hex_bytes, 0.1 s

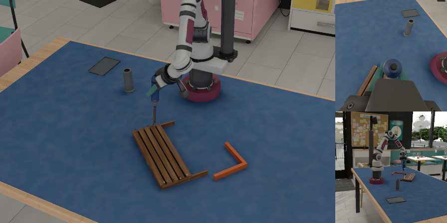R -107 946 1338, -46 76 45, 73 5 68, 30. Camera 1130, -3 61 79, 100 6 0

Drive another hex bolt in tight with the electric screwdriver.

8337DD8278077A87B2FE5
